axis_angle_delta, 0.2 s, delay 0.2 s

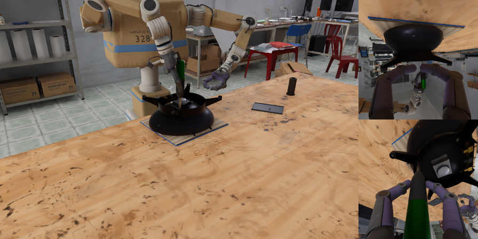R 499 -62 198, 12 29 -95, -94 34 -1, 26, tips 0 -22 146, 0 21 146. L 367 163 113, 39 -84 -38, 90 43 0, 6, tips 0 11 131, 0 -11 131. Base. Camera 1399 -517 542, -81 41 -43, 45 89 0

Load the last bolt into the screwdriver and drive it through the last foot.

right position: 0.0 0.0 1.7; rotation: -0.27 0.94 0.18 0.2; gripper: 1.2; thumb: 0.0 2.8 -1.3; index: 0.0 -3.8 -2.0
left position: 0.0 0.0 0.0; gripper: 0.6; thumb: 0.0 0.0 0.0; index: 0.0 0.0 0.0
